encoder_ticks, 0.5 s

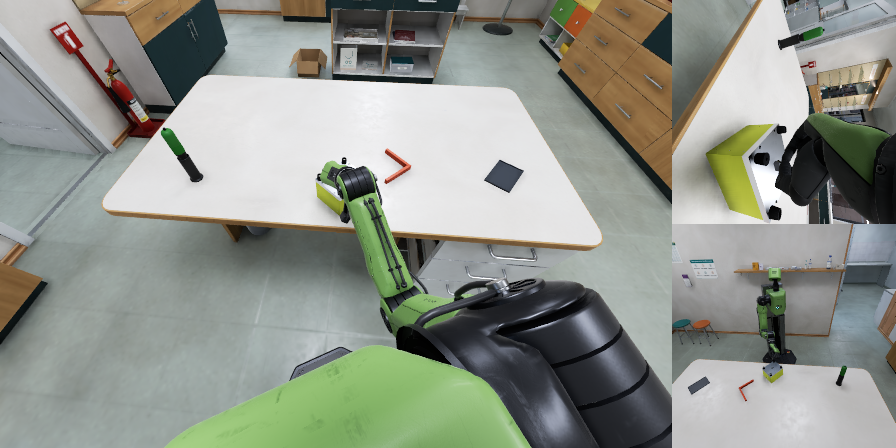R joints 14 7 109 -71 -48, 589 -241 893, 38 -55 -75, 82 57 0, 0, tips 18 40 106, 19 54 107, 6 44 69, -10 41 61. Torso joints 691. Base. Head -22 56. Camera 116 -27 1435, 52 -21 -83, -38 -93 0
2213,2127,3292,1244,1507,0,18,40,106,19,54,107,6,44,69,-10,41,61,691,0,0,2048,1797,2685

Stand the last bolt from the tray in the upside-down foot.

2196,2124,3290,1260,1507,0,18,40,105,19,53,106,6,44,69,-10,41,61,691,0,0,2048,1797,2683
